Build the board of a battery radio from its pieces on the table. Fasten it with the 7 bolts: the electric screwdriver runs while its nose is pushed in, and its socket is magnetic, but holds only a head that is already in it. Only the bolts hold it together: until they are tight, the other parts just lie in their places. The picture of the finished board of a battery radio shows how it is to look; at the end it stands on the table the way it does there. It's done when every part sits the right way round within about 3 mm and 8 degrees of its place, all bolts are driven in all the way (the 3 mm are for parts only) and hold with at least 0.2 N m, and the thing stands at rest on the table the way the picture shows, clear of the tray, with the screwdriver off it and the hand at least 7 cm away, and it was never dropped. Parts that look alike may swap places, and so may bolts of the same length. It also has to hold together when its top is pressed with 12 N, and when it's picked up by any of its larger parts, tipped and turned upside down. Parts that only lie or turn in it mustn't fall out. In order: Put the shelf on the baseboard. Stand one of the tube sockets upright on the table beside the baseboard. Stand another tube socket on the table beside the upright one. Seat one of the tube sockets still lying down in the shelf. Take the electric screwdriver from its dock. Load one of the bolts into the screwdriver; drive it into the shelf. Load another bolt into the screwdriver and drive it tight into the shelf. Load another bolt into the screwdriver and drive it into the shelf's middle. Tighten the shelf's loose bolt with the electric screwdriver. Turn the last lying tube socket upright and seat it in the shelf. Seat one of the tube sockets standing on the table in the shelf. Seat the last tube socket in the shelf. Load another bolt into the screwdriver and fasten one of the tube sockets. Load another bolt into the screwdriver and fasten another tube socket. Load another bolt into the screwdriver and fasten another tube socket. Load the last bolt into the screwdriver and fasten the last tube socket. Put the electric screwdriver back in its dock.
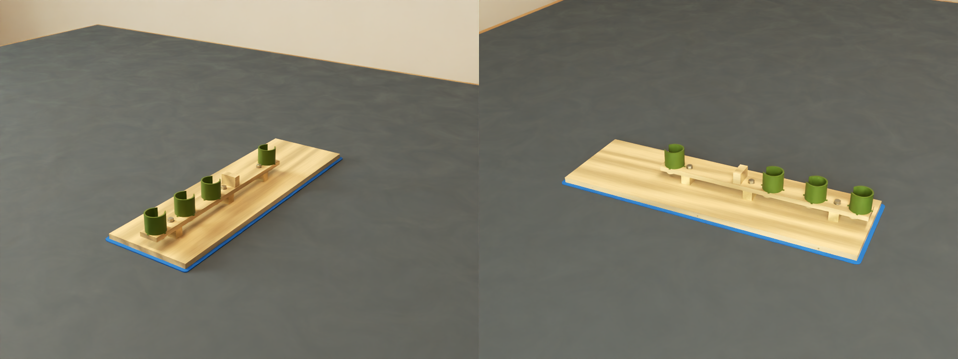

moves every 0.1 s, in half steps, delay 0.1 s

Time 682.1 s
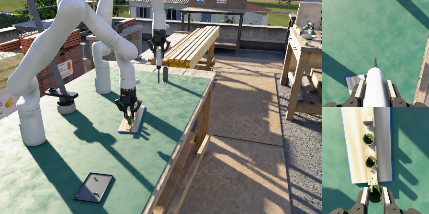C525 R462657554499600500599501489019e423527510 L498607654502600500598498478032e426503672

R498530499
R500526500
R502518501501500498500
R498512499
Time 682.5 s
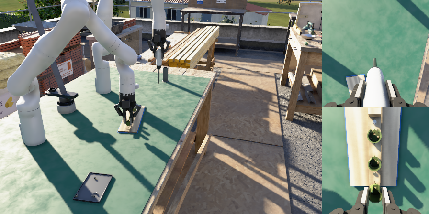C525 R462663554498600500600502492019e427530510 L498606654502600500598498478032e426503672

hold
hold
hold
hold
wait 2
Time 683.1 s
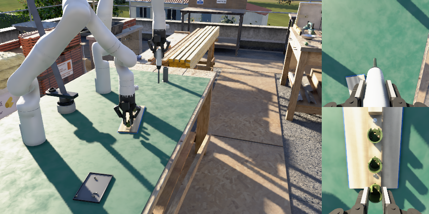C525 R462664554499600500600501492019e426530510 L498607654502600500598498478032e426503672

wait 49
R500502500
R500506500
R498510499
R497510501
R497508501
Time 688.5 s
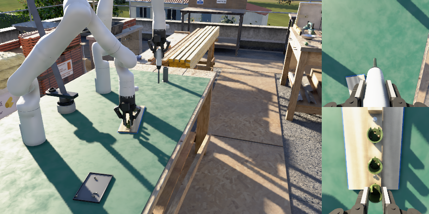C525 R462666554499600500600501492019e427530511 L498607654502600500598498478032e426503672

R500508500
R500508500
R500500500
hold
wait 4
